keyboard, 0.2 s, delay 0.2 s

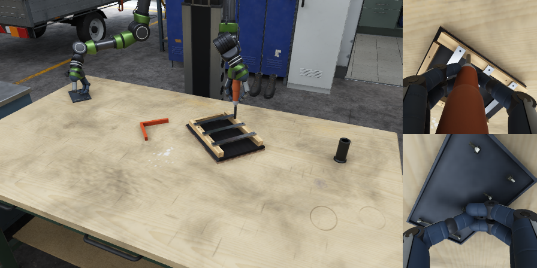R -643 758 1620, 12 99 -8, 35 3 94, 0, tips 0 -4 128, 12 4 130, -12 5 130. L 150 617 1283, 0 100 -1, 81 -1 -58, 19, tips 0 16 144, 12 -20 146, -12 -20 146. Base. Camera 764, 0 53 85, 100 0 0

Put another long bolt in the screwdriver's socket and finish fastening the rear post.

R> d5 r13 s2 L> r13 s1 x15
